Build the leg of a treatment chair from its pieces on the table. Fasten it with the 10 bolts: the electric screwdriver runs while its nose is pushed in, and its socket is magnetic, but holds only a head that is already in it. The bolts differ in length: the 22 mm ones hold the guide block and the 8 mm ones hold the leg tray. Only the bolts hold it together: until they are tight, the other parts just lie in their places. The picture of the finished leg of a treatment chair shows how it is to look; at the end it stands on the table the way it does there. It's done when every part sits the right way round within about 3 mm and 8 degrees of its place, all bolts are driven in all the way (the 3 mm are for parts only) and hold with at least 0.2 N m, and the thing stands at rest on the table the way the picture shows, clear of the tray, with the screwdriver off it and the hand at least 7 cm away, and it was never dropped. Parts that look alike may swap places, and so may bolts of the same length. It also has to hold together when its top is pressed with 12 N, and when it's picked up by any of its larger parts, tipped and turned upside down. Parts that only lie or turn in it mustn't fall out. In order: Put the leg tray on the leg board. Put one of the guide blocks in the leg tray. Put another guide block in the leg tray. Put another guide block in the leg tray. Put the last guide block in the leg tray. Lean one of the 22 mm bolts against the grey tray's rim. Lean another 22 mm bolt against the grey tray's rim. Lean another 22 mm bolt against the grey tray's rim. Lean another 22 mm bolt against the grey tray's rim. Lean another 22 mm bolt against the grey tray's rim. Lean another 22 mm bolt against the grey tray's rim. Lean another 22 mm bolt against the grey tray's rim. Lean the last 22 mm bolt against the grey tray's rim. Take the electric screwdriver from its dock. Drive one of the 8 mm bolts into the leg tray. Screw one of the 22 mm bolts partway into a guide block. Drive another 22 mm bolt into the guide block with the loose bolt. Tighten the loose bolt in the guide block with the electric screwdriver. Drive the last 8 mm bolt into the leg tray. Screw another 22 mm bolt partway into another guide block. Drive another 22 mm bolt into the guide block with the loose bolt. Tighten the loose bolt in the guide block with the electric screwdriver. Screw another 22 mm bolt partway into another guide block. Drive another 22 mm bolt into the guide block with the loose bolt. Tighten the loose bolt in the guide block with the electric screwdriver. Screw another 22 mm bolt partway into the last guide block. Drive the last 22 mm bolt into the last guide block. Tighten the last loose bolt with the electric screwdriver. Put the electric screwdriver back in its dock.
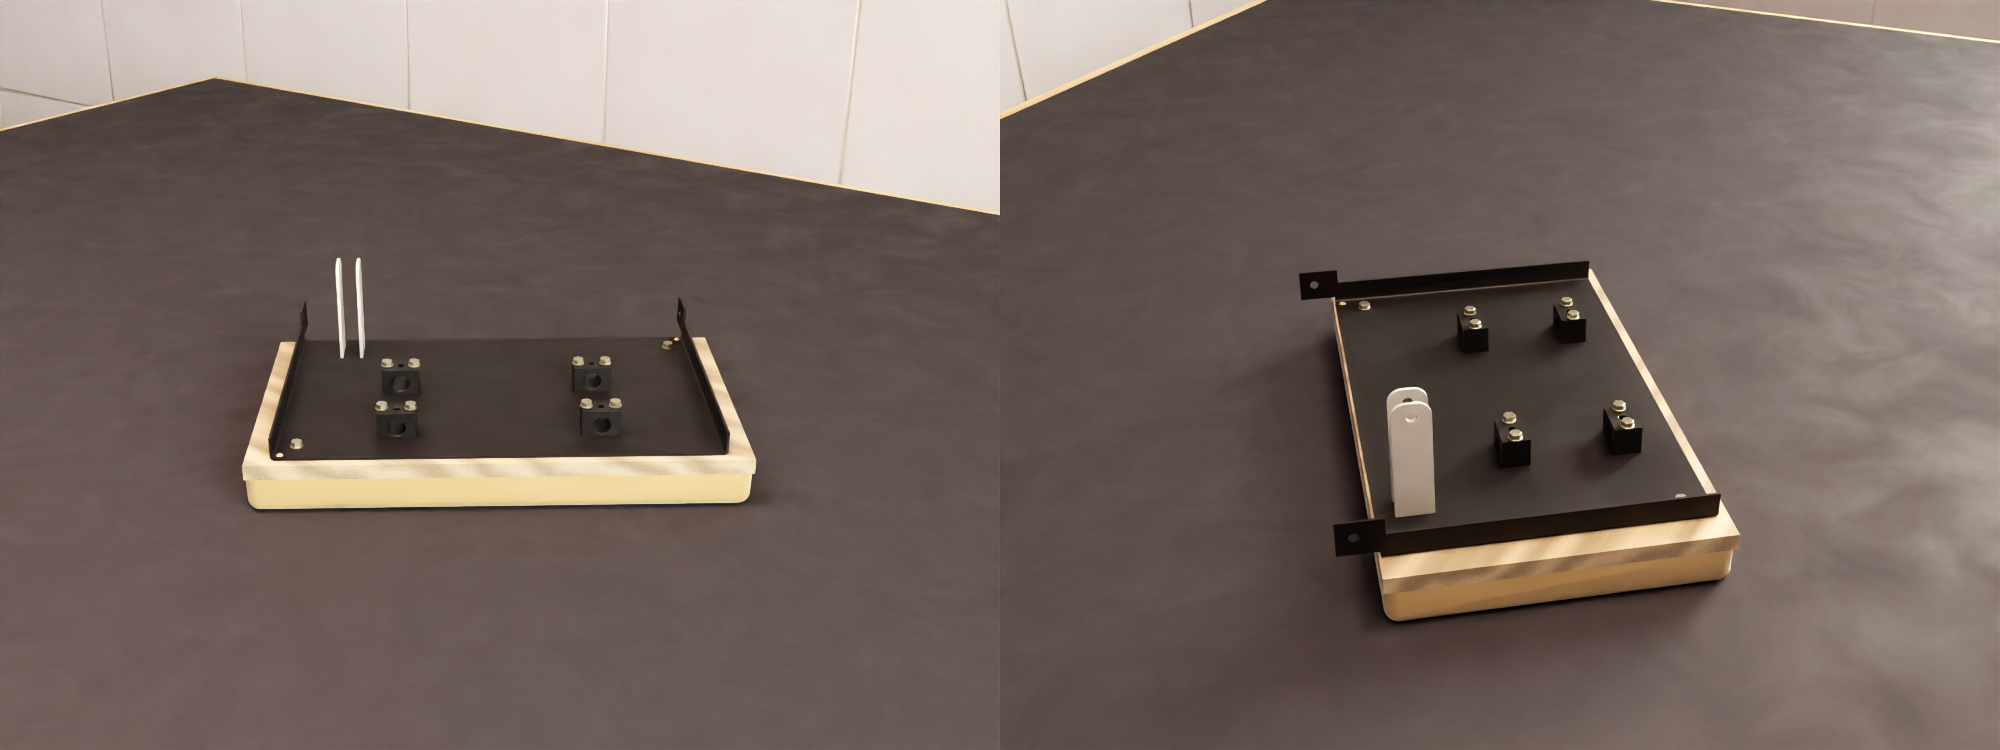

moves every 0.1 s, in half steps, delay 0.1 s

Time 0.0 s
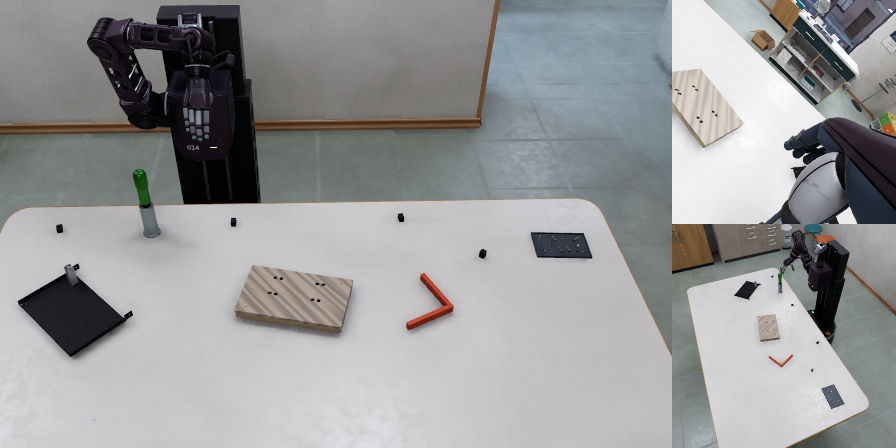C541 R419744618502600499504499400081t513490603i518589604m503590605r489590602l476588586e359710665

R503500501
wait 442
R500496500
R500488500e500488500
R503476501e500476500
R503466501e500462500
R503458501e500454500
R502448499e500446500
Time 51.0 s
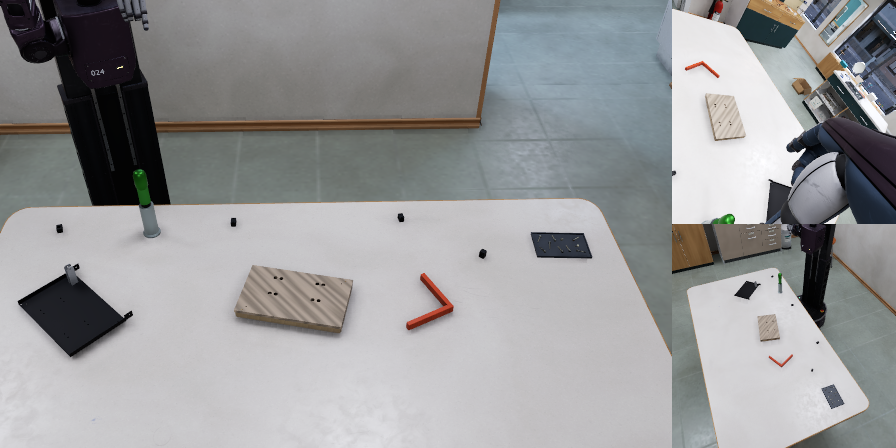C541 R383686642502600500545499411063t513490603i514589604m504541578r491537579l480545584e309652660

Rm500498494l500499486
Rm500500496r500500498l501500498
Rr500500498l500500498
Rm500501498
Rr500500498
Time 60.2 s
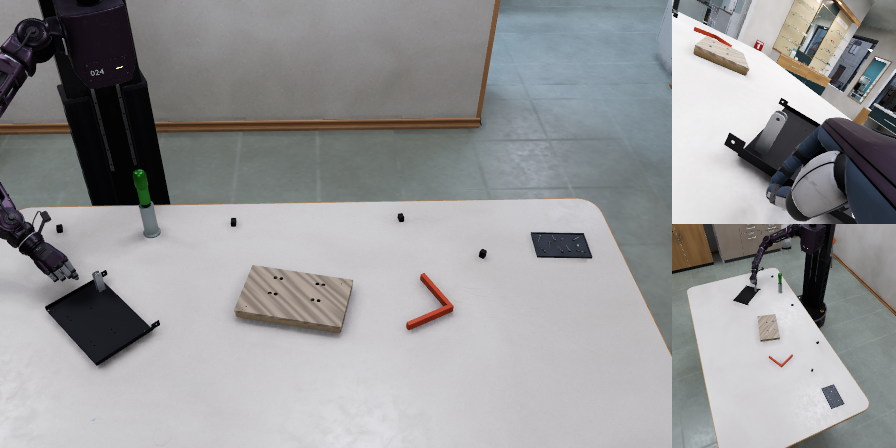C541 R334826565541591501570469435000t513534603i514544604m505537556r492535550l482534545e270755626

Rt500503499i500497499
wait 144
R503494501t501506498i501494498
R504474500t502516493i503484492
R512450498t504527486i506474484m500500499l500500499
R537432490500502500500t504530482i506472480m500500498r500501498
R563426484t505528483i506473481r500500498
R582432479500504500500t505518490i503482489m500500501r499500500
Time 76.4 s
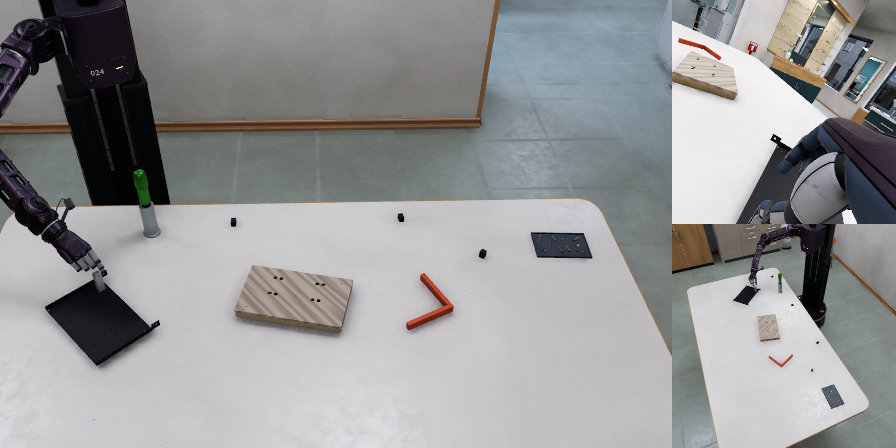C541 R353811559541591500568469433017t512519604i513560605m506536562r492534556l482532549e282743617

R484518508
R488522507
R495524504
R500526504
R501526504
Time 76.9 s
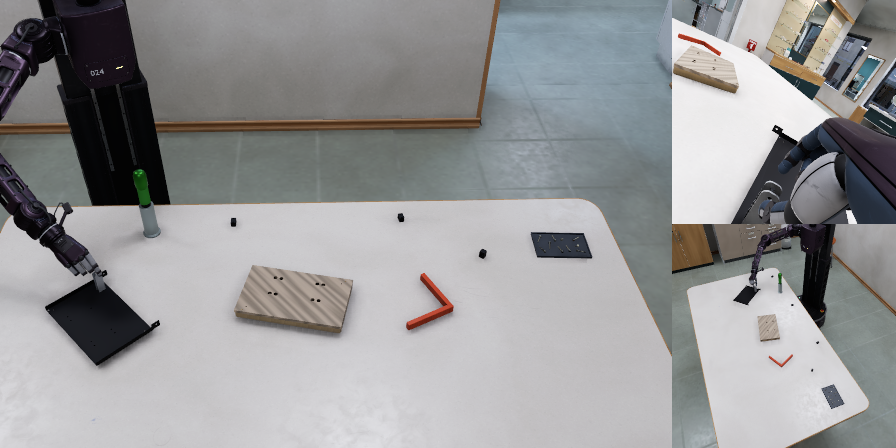C541 R350816559541591500567469433017t512519604i513560605m506536562r492534556l482532550e280747618

R501526502
R500526500
R498526501
R499526503
R499524503
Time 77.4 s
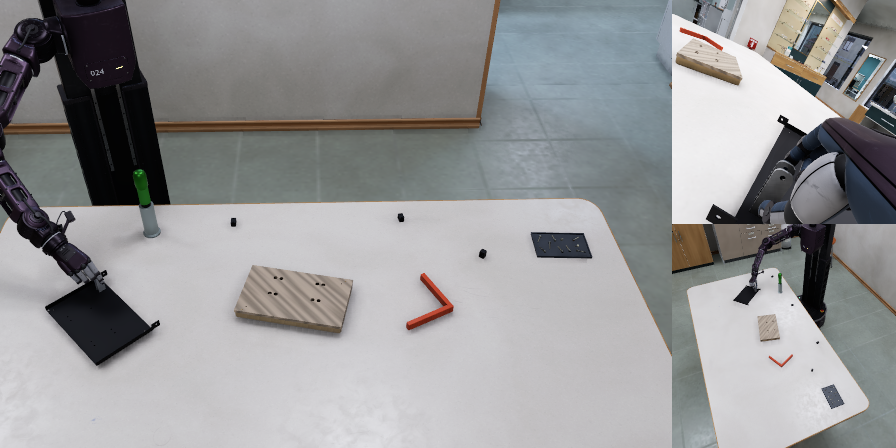C541 R350823559542591500567469433017t512519604i513560605m506536562r492534556l482532550e283753620

R501520502
hold
hold
R501498502
Rt500505500i500496500
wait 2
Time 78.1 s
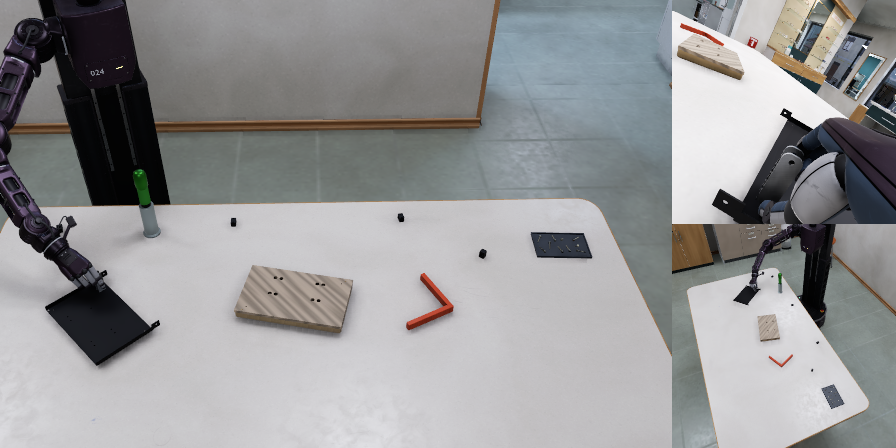C541 R350826559542591500567469433016t512519604i513560605m506536562r492534556l482532550e285757621

Rt500503500i500496500
Ri500498500r500500499
Rt501505499i501495499m500500498r500500497l500500498
Rt501505499i501495499m500500497
Rt501505499l501500498
Rm500500497r500500498l501500498
Ri500497499m500500497r500500498
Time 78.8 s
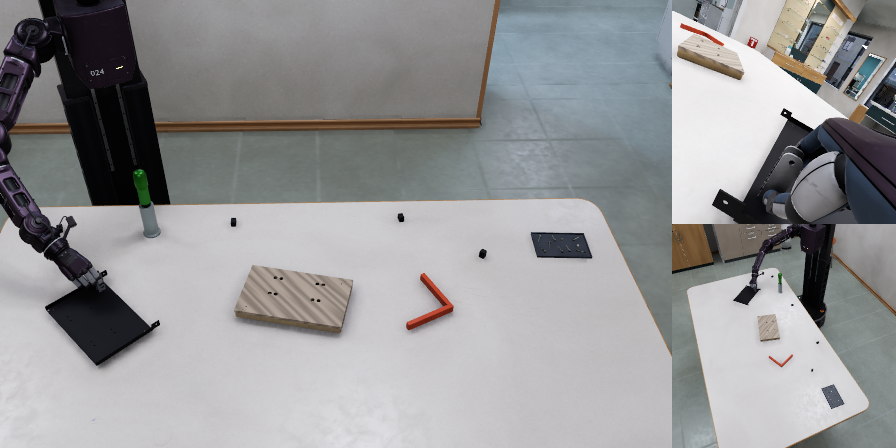C541 R350826559542591500567469433004t513528604i513552605m506536559r492534553l483533548e285757621

Rt500503499r500500498l500500498
Rr500500498
Rm500501499r500501498l500501499
hold
Rl500501499
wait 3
Rt500508498i501492498
R501498504501500502500t501519493i503481493
Rt504529485i506471484m500500499
Rt504530484i506470483m500500498r499501498l500501499
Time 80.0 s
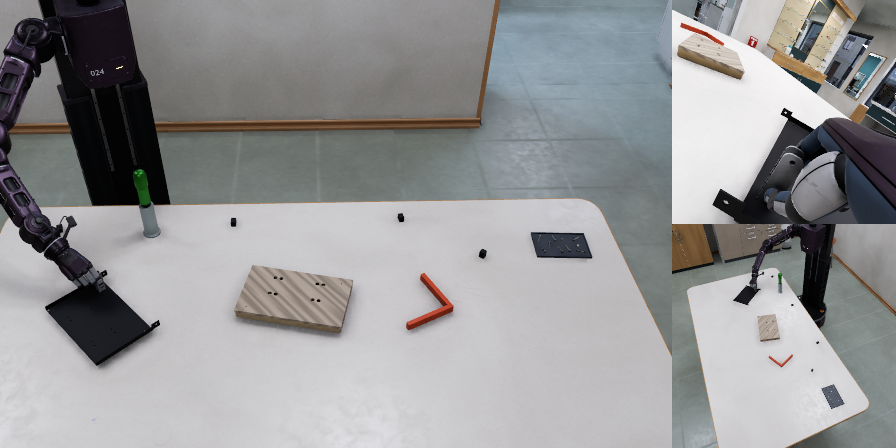C541 R350826559541591500567470432002t513530603i513551604m506537556r492535550l482534545e285756621

R501498504498500501500t504530484i506470483
R503496503493502503500m500500498l500501498
R501496504489504504500i506469482r500501499
R502494506484506508500
R500494506483506511500
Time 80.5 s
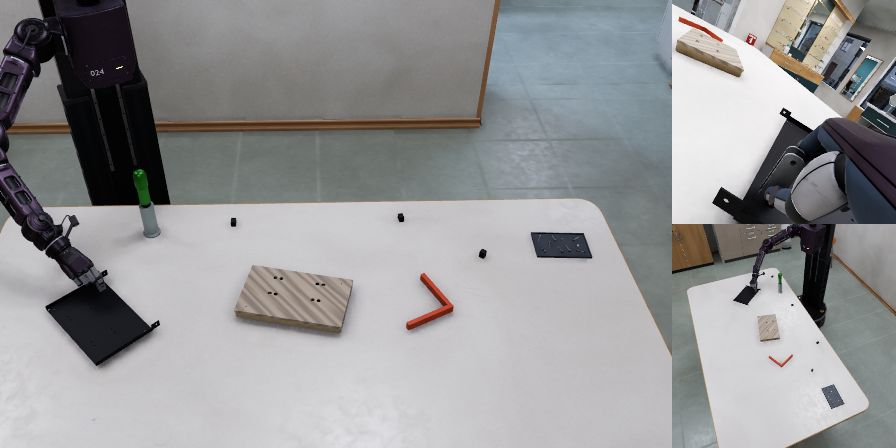C541 R350826559539592495567468433001t513531603i514551604m506537553r491536548l482535543e284756621

R502492506483506511500r500500499
R502488506486504508500
R501476504489502504500
R501464502
R499450503i506470482
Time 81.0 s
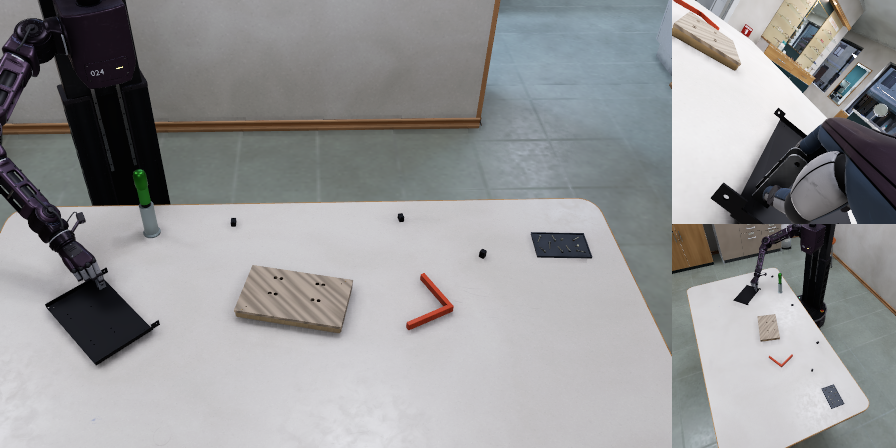C541 R350824560532594484567466434001t515530603i514550604m506537553r491536547l482535543e282751619

R499446503
R500450504
R501458504
R501474504496500501500t500530483
R501486502
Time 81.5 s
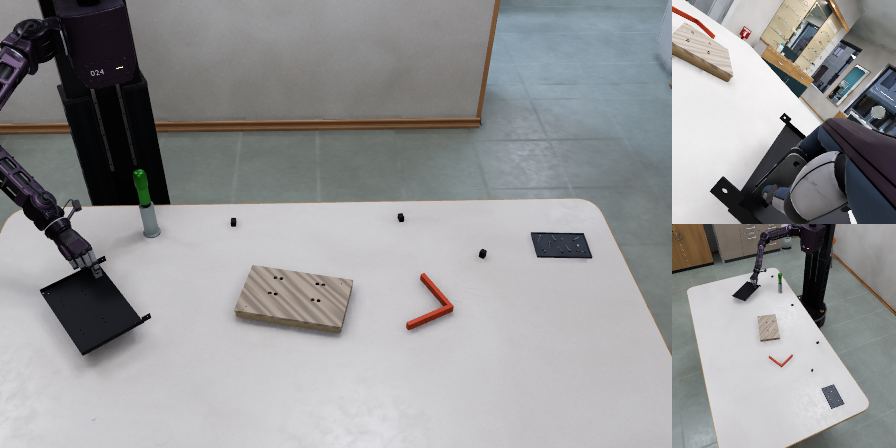C541 R350814560532594484567466434001t516530603i513550604m506537553r491536547l482535543e280741617

R501494502496500500500t500530484
hold
hold
R501494502496500500500t499530484
hold
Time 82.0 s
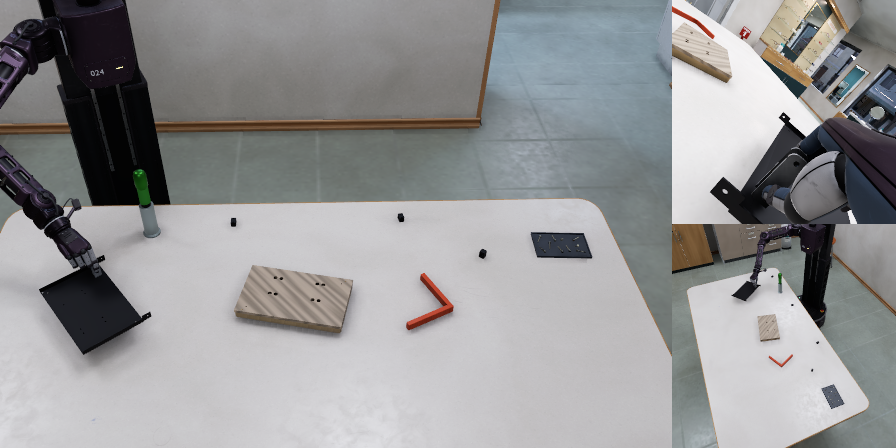C541 R350813560531594484567466434001t516530603i513550604m506537553r491536547l482535543e280740616

hold
R501494504496500500500
hold
hold
hold
Rt499530484
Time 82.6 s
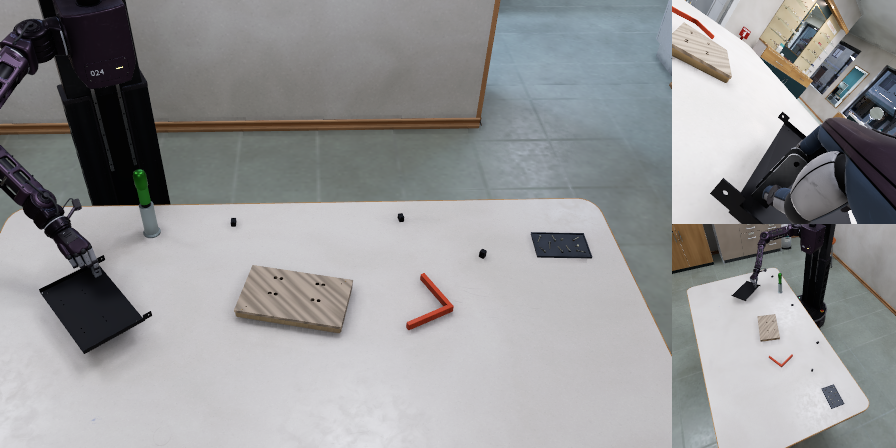C541 R350813560531593483567466434001t515530603i513550604m506537553r491536547l482535543e280740616

hold
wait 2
Ri506469482
hold
Rt499530484
hold
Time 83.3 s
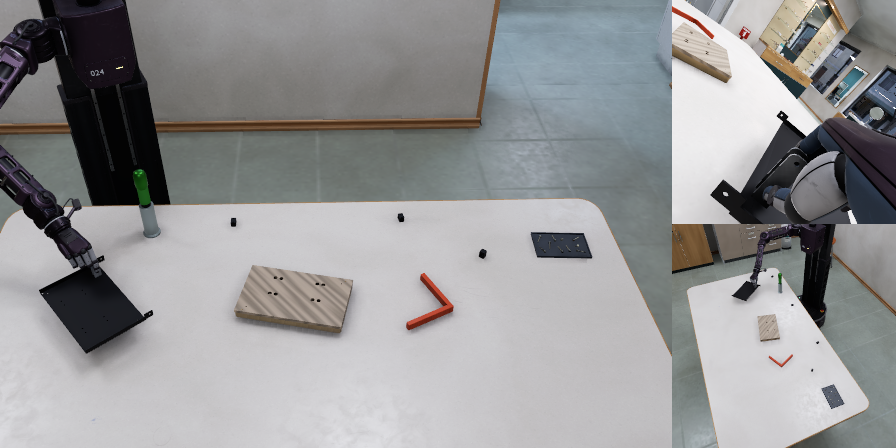C541 R350813560531593483567466434001t515530603i514550604m506537553r491536547l482535543e280740616

hold
hold
hold
hold
hold
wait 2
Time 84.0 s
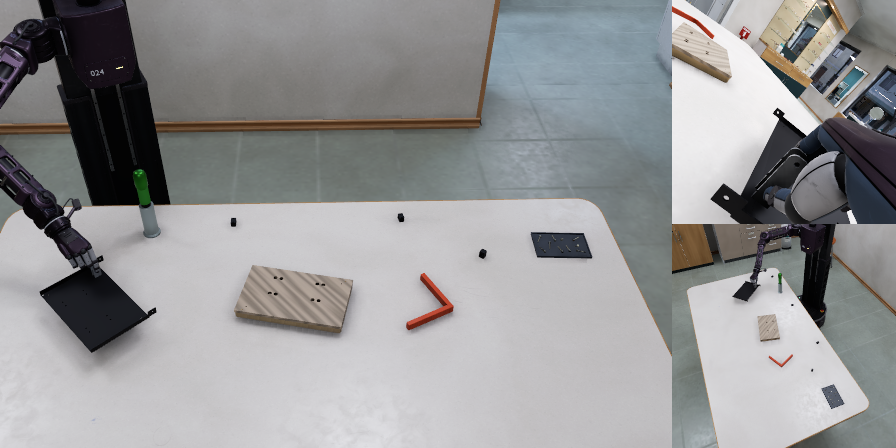C541 R350813559531593483567466434001t514530603i514550605m506537553r491536547l482535543e280740616

hold
hold
hold
hold
Ri505469481
Rt499530484
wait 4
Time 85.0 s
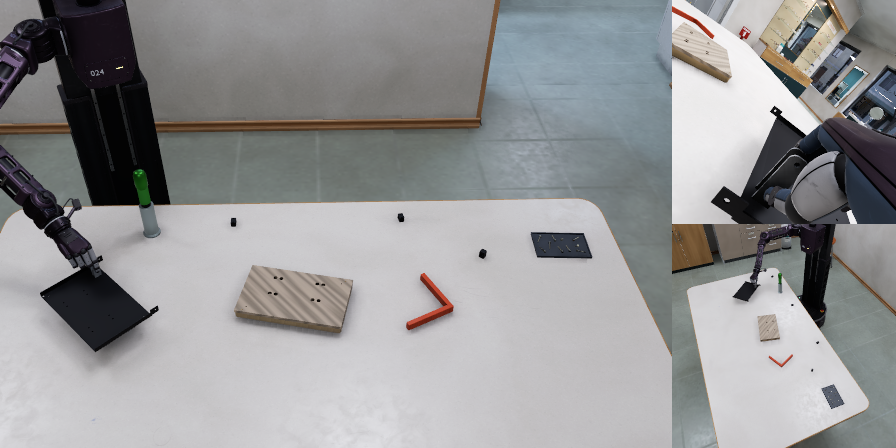C541 R350813560531593483567466434001t513530603i514550605m506537553r491536547l482535543e280740616

hold
hold
Rt501530484
hold
hold
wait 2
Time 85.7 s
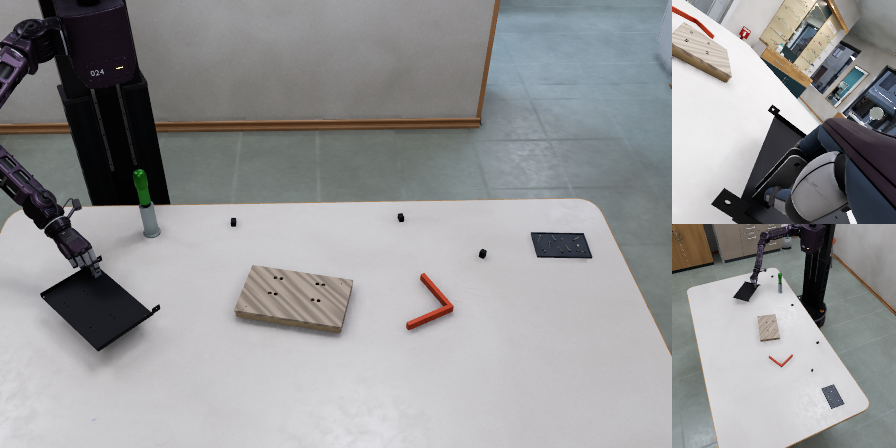C541 R350813559531593483567466434001t513530603i515550605m506538553r491536547l482535543e280740616

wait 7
R501492504
R501482502
R501472502t502530484
R501468502
R500472504
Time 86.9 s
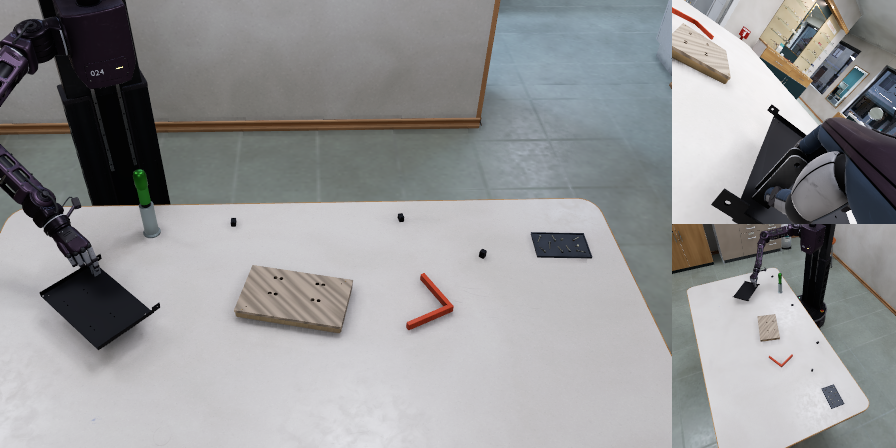C541 R350811559531593483567466434001t513530603i515550605m506538553r491536547l482535543e279738616

R500480504
hold
hold
hold
hold
Ri505469481
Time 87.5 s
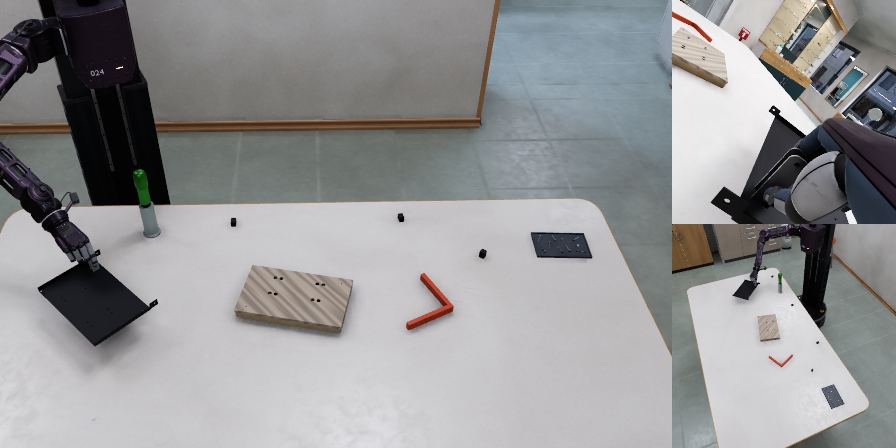C541 R350808560531593483567466434001t514530603i515550605m506538553r491536547l482535543e279735616

B502506499
B506516498
B511527497
B515538496
B519547495
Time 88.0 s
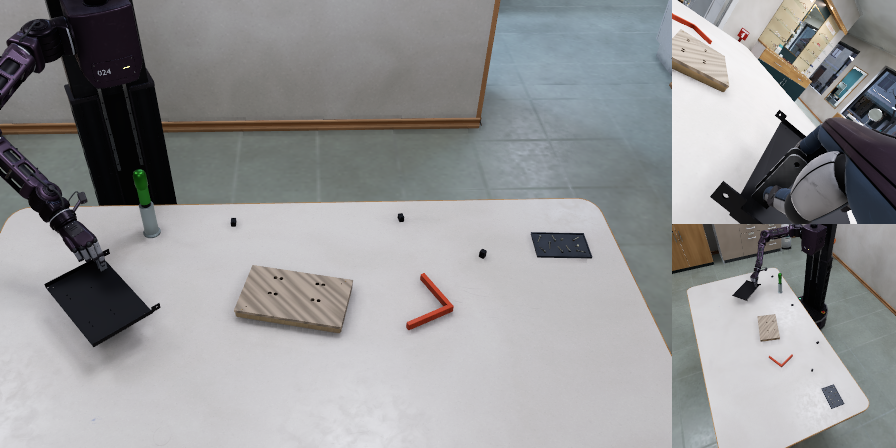C541 R356808560531593483566466434001t514530603i514550604m506537553r491536547l482535543e285735616

B522555494
B524560493
B525563492
B525563493
B525562493
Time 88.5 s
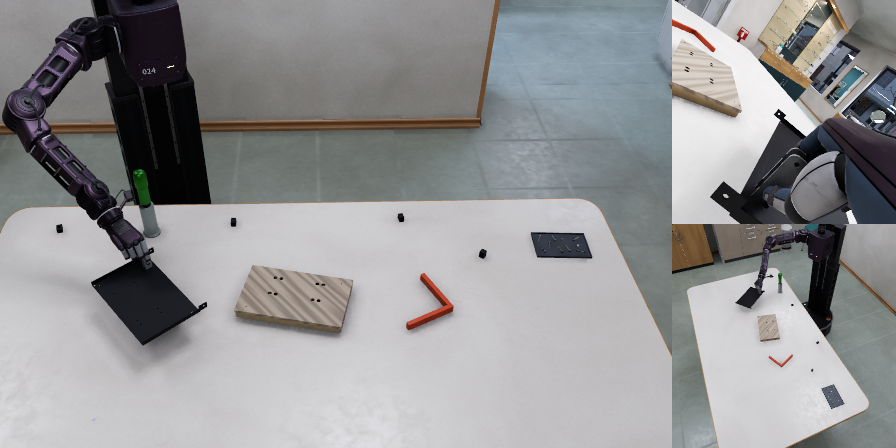C541 R385808562531593482565466432001t514530603i514550604m506537553r491536547l482535543e313735620

B523558493
Rt500530484 B521552494
B518545495
B514534496
B509524497
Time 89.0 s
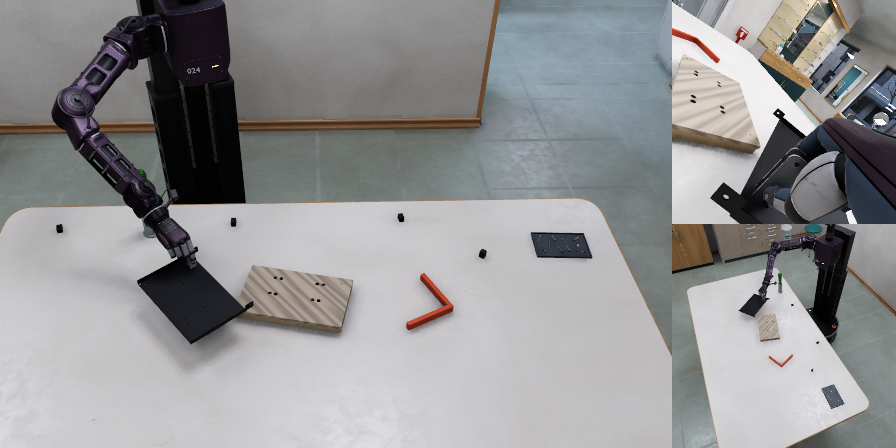C541 R411808563530594482563466431001t514530603i514550604m506537553r491536547l482535543e341735622

B505513499
B502505499
B503504499
B505508499
B509513499
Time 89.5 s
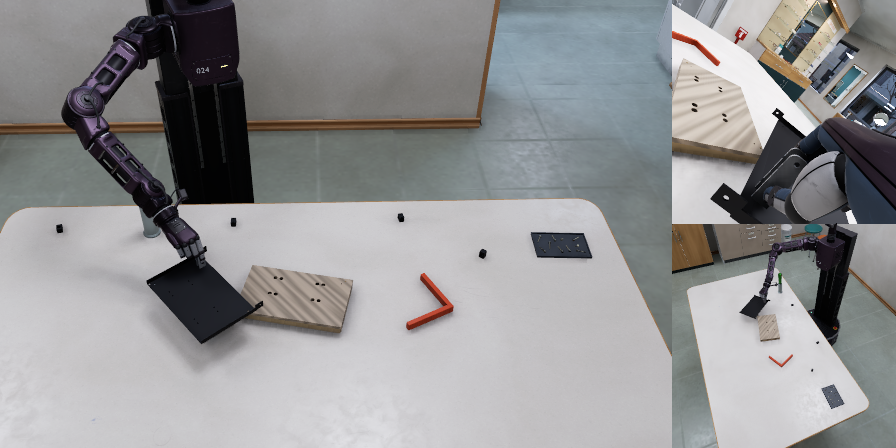C541 R415808562531593481563466430001t514530603i514550604m506537553r491536547l482535543e348735623

B512518498
B515522497
B517527497
B520531497
B523535496
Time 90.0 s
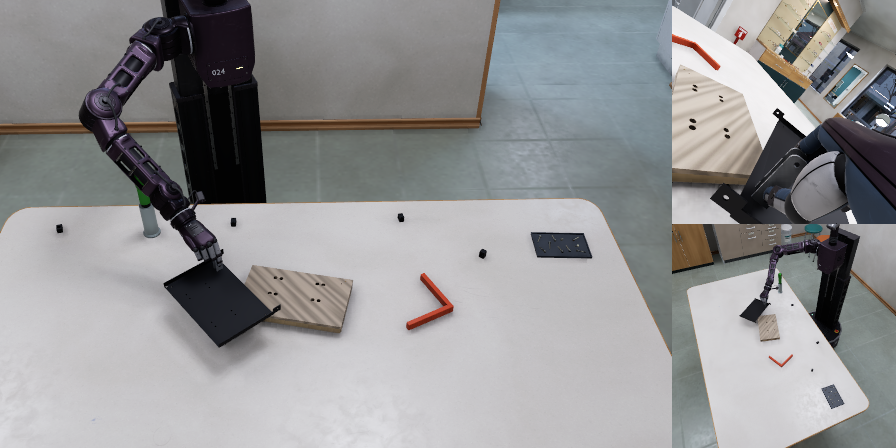C541 R427808560530593481562466430001t514530603i514550604m506537553r491536547l482535543e359735621

B526538495
B527541495
B530545495
B532549495
B534551494
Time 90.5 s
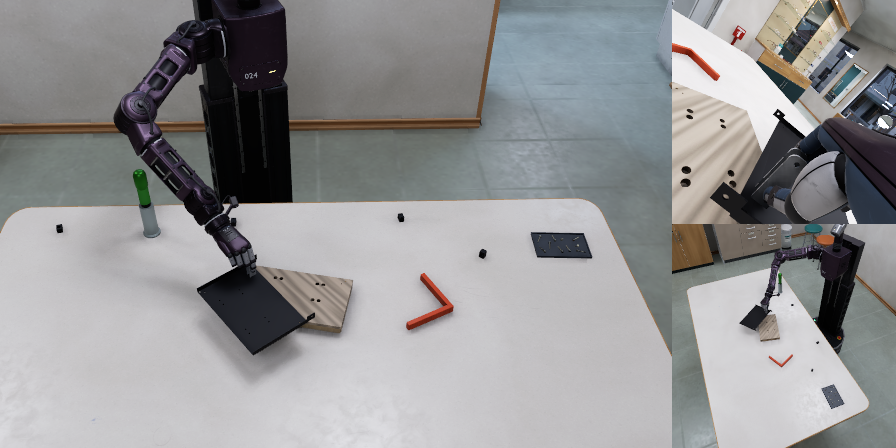C541 R450808555530593481561466429001t514530603i514550604m506537553r491536547l482535543e381735617

Rt500529485 B535553494
B538557493
B539559493
B540560493
B541562493
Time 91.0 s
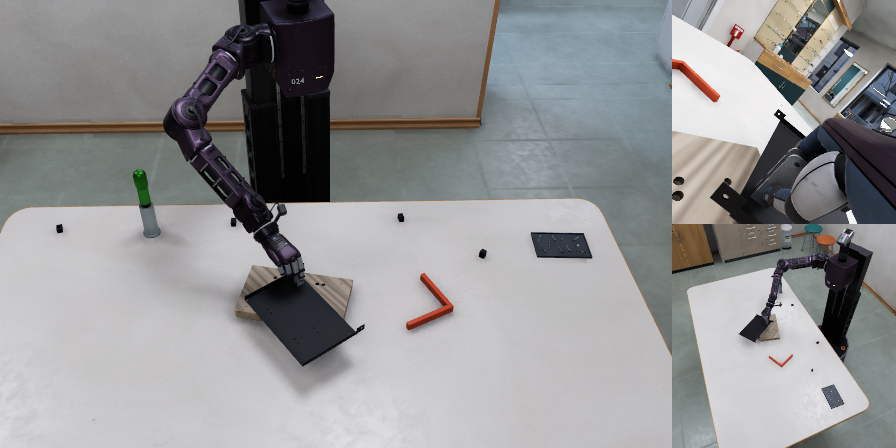C541 R480808547529593480559466427002t514530603i514550604m506537553r491536547l482535543e412735611

B542563492
B542564492
B543565493
B544566493
B543565492
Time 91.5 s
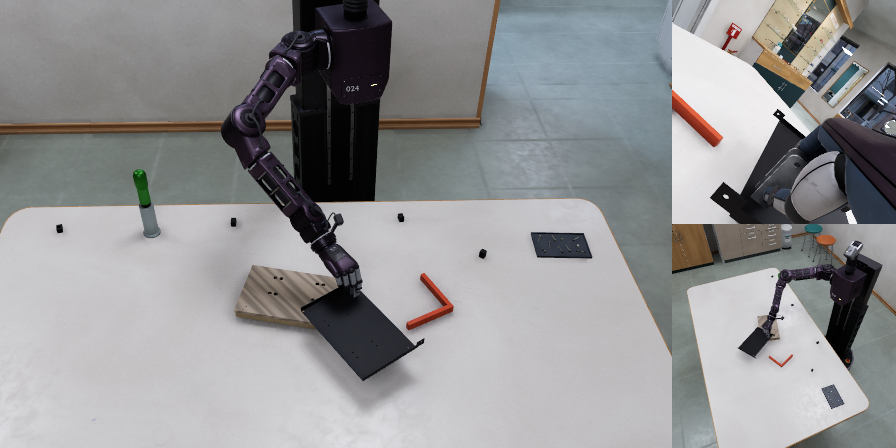C541 R514808537529593479557466426002t514529603i514550604m506537553r491536547l482535543e448735603

B543565492
B542564493
Rt499530485 B542563493
B542562492
B541561492
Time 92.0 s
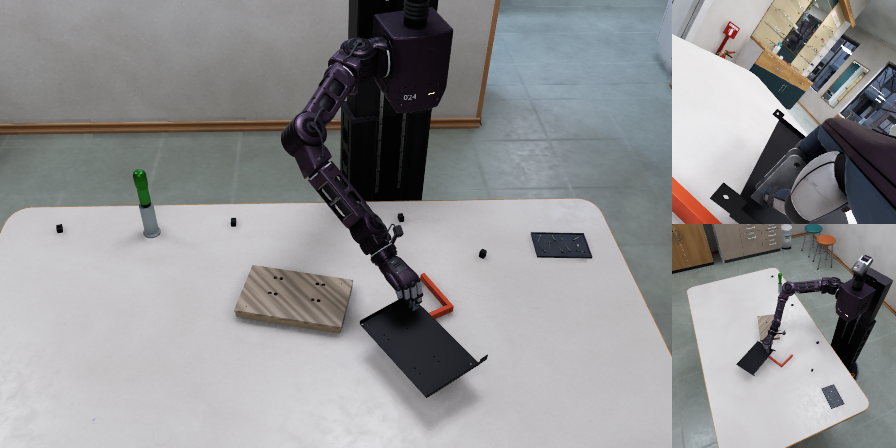C541 R548808527528593478555466424002t514529604i514550604m506537553r491536547l482535543e484735595

B539560493
B538557494
Rt500530484 B537555494
B534551494
B532549494
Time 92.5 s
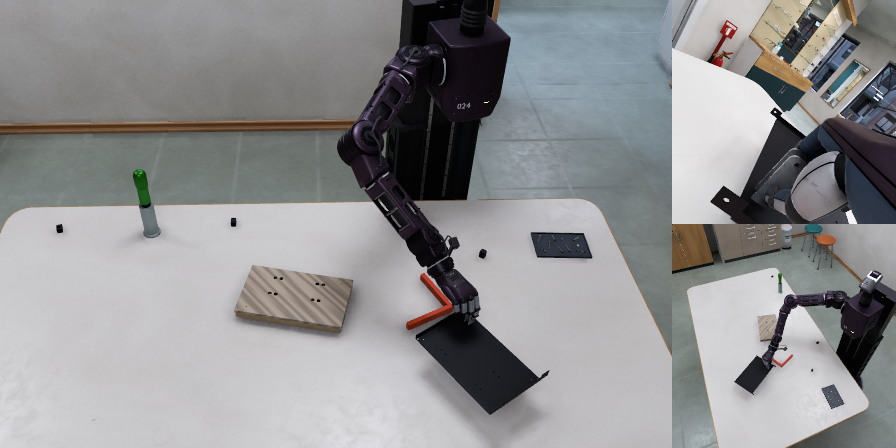C541 R579808516528594478554466423002t513529604i514550604m506537553r491536547l482535543e516735586

B530546495
B528542495
B526539495
B523535496
B520531497
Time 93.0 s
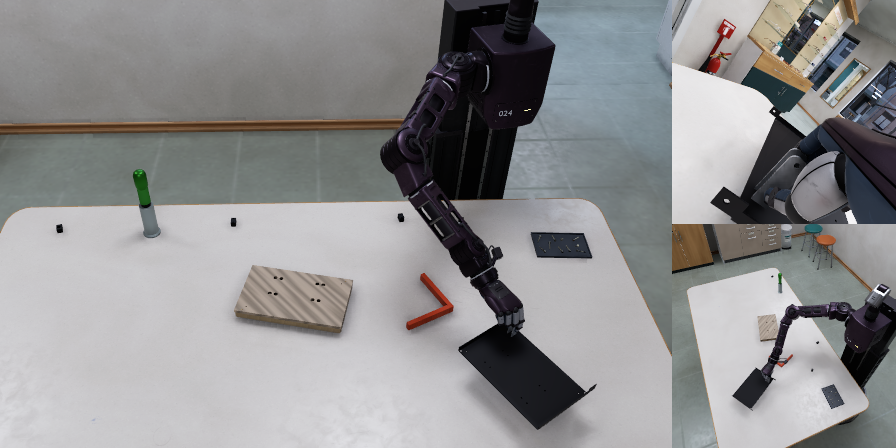C541 R601808508527593477552466422002t513529604i514550604m506537553r491536547l482535543e541735578

B517526497
B515523497
B512519498
B509514498
B506509499
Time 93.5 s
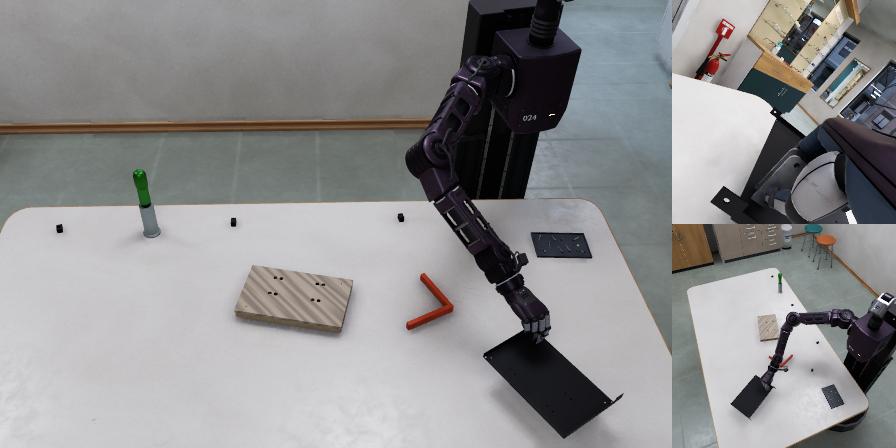C541 R614808504527594477551466421002t513529604i514550604m506537553r491536547l482535543e555735574

hold
hold
hold
hold
hold
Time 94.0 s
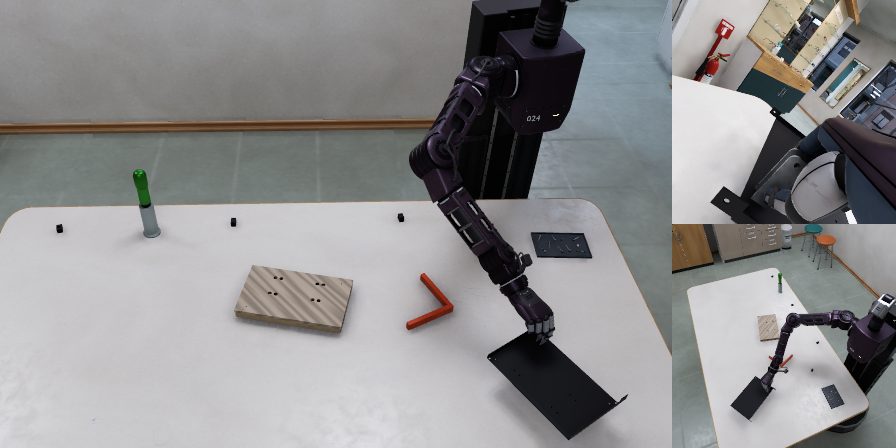C541 R615808503527593477551466421002t513529603i514550604m506537553r491536547l482535543e558735573

hold
hold
hold
hold
Rt501530485
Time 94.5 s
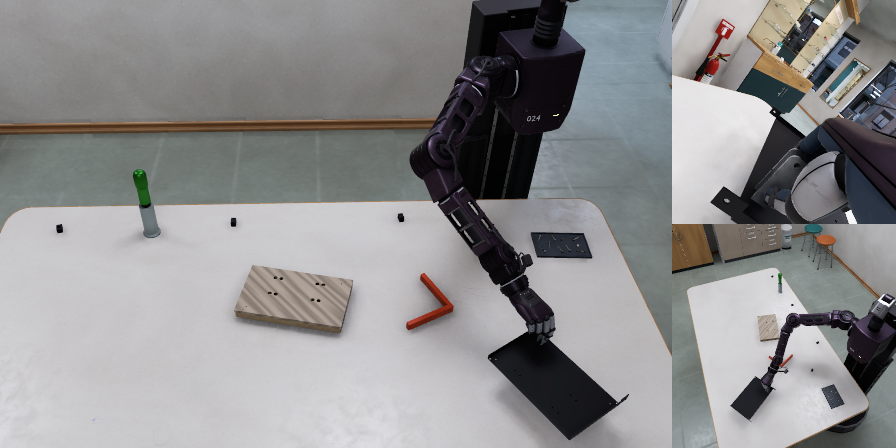C541 R615808503527593477551466421002t513529604i514550604m506537553r491536547l482535543e558735573

hold
hold
hold
hold
Rt501530484
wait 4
R497492503496502500500
R488484507496508500500
R474478510496514500500
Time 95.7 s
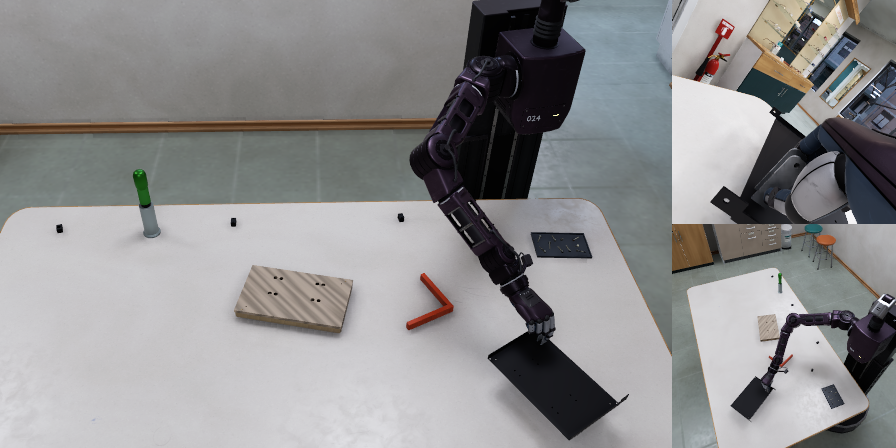C541 R615808503527593477551466421002t513529604i514550604m506537553r491536547l482535543e558735573

R456482515496522501500
R447490518496528501500
R443496520498532501500
R445498517497534499500e472492517
R442498516496534500500
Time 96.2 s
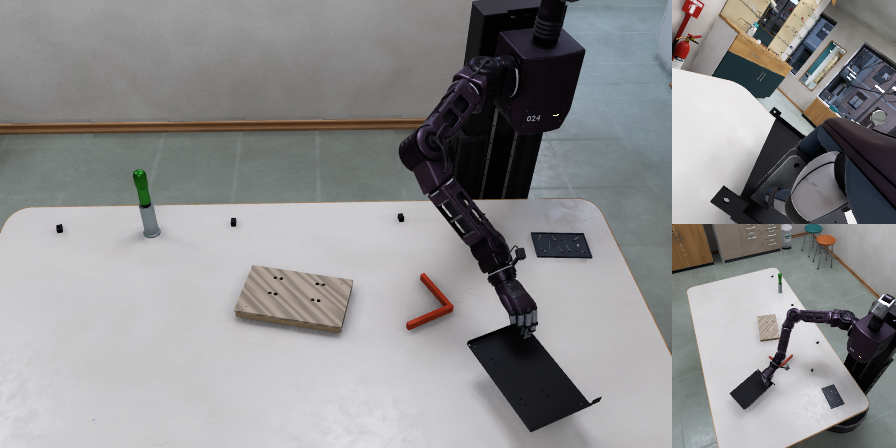C541 R604806506522593472535466413002t513529603i514550604m506537553r491536547l482535543e551731577

R442498516496532501500e469506525
R443496518496532501500
R442496521496532501500
R442496521496534501500
R442496516496534501500
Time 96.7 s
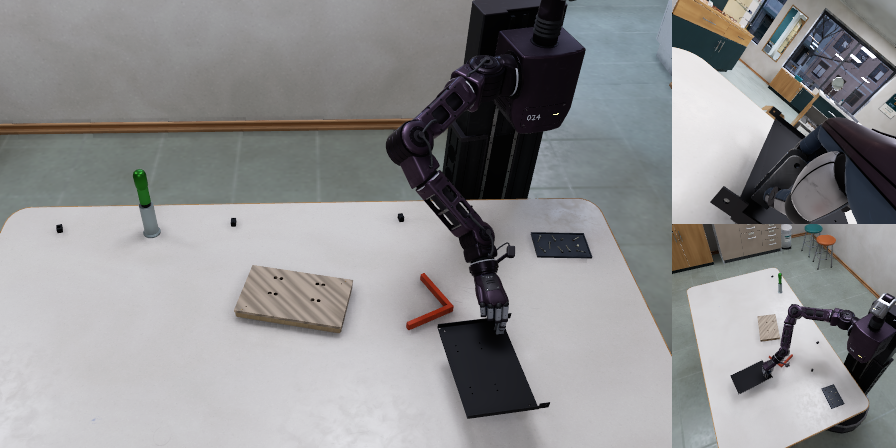C541 R590806511514593467510465407002t513529603i514550604m506537553r491536547l482535543e544731582

R442496516496532501500
R442496516496532501500
R440498517496532501500
R442500516497532503500
R442500516497534503500
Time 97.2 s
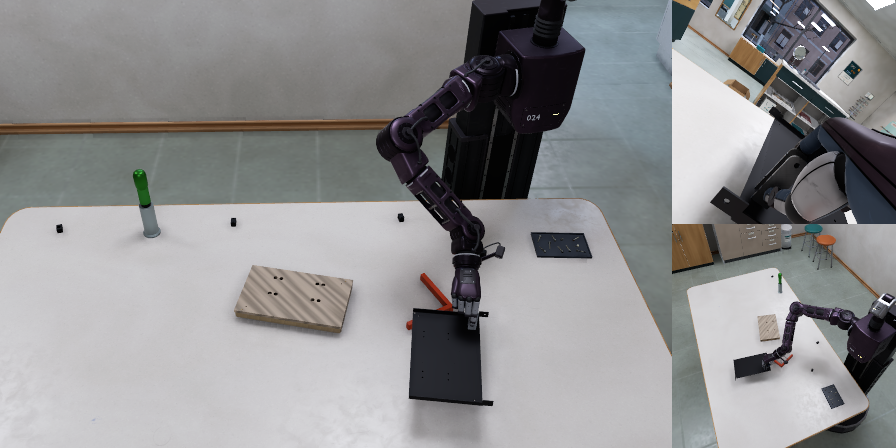C541 R575806515505593464484465408002t513529603i514550604m506537553r491536547l482535543e539732587

R442498516497534503500
R441498514497534503500e492496507
R443498514497532503500
R444498511497532503500
R442498512499532503500
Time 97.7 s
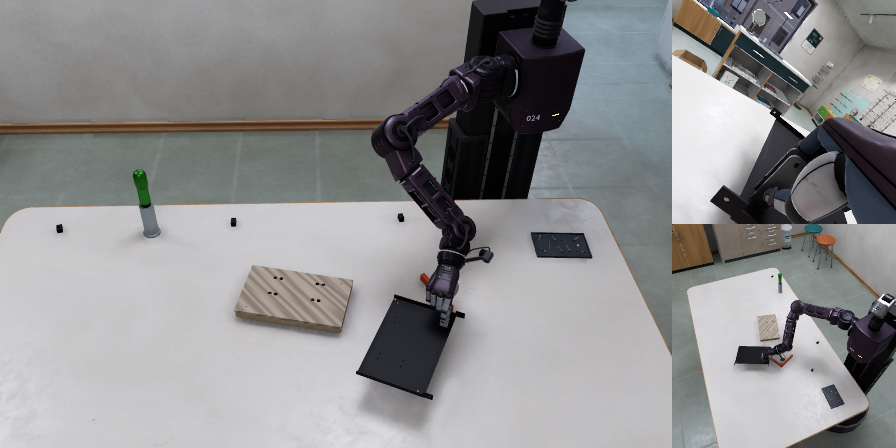C541 R560807519494593464459465416002t513529603i514550604m506537553r491536547l482535543e537732590

R441498514499534503500
R440498517499534503500
R439496515498534505500
R441496514498532505500
R441496514500532504500
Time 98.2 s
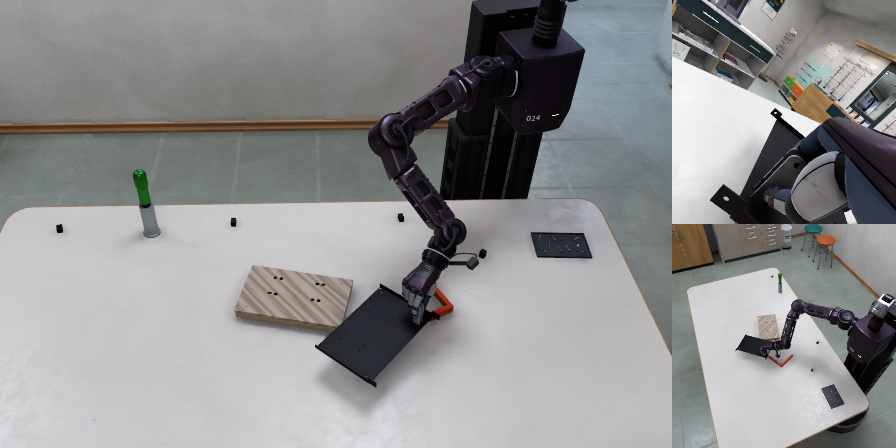C541 R546808522485593467438465430002t513529603i514550604m506537553r491536547l482535543e535733592

R442498516499532503500t502530484e501498497
R442496516499534503500
R444496515500534504500
R444496515500532504500
R443496518500532504500
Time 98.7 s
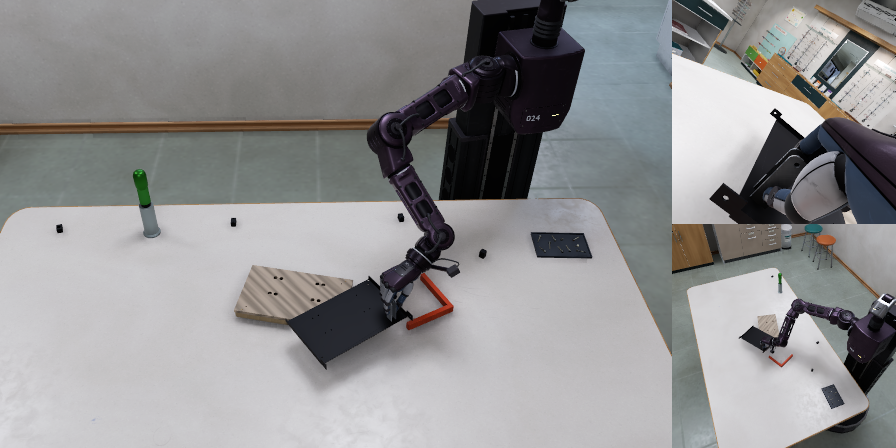C541 R532809526476593472421465450002t514529604i514550604m506537553r491536547l482535543e534733593

R441496519500532504500
R440496517500534504500
R441496514500534504500e510500487
R440498512501532504500
R440498512501532504500t501530484
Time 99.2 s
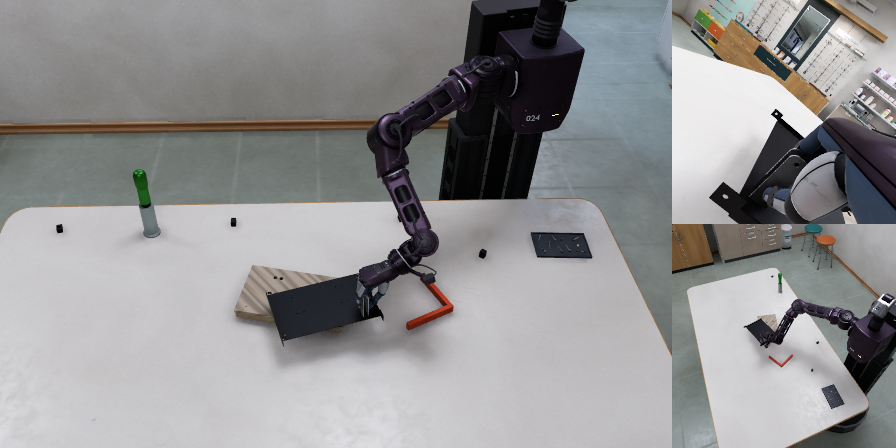C541 R517809530469593480410464474002t514529604i514550604m506537553r491536547l482535543e534733593

R441498514501532504500
R443498514501532504500
R441498514501532504500
R441498514501534504500
R445496513501532504500
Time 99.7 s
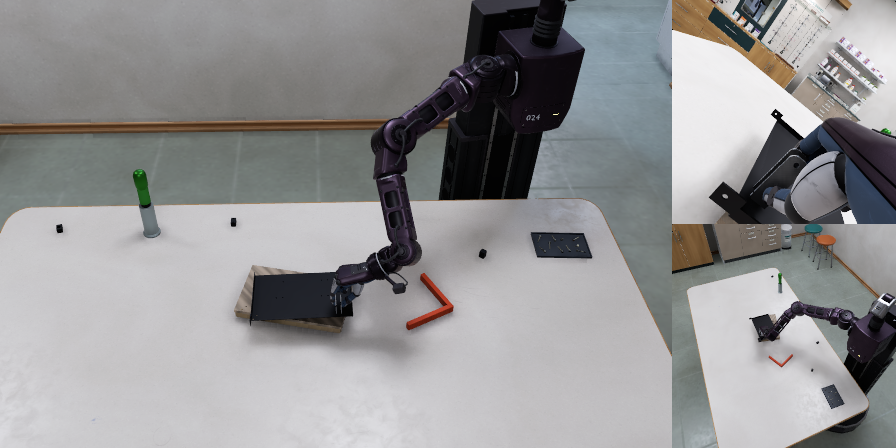C541 R503810533465593489406465498002t514529604i514550604m506537553r491536547l482535543e537735590

R453496512501528504500
R466502511501522504500
R480514510
R492518507501506504500t500530484
R500510504
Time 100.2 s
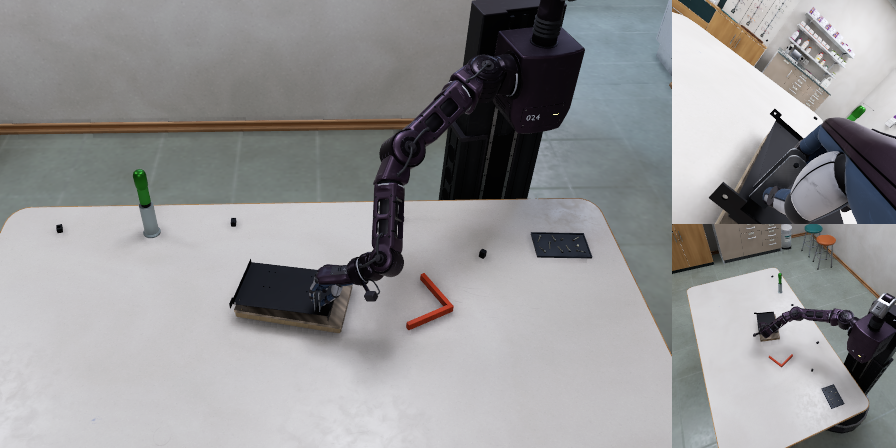C541 R493812536464593497408465518002t514529604i514549604m506537553r491536547l482535543e542741586

hold
R503494503503500503500
R503494503504500505500
R503494503506500504500
hold
